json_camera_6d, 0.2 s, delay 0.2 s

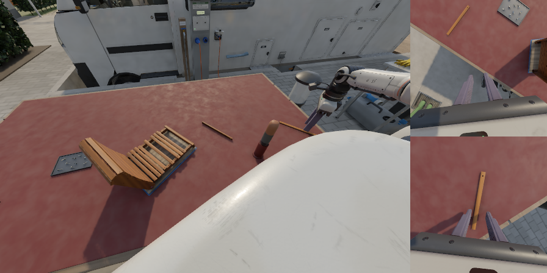R 517 -55 694, 0 64 77, 53 -65 54, 43. L -484 206 189, 0 65 76, 57 -63 53, 32. Base. Head -35 50. Camera 535, 0 -64 -77
{"right": {"position": [0.517, -0.055, 0.694], "rotation": [-0.847, -0.410, 0.339, 0.532, -0.650, 0.543], "gripper": 0.043}, "left": {"position": [-0.484, 0.206, 0.189], "rotation": [-0.819, -0.437, 0.370, 0.573, -0.626, 0.529], "gripper": 0.032}, "base": [0.000, 0.000, 0.000], "head": [-0.610, 0.872]}

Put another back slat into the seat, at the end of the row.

{"right": {"position": [0.515, -0.053, 0.696], "rotation": [-0.847, -0.409, 0.341, 0.532, -0.650, 0.542], "gripper": 0.040}, "left": {"position": [-0.484, 0.206, 0.189], "rotation": [-0.820, -0.437, 0.370, 0.573, -0.626, 0.529], "gripper": 0.032}, "base": [0.000, 0.000, 0.000], "head": [-0.609, 0.872]}
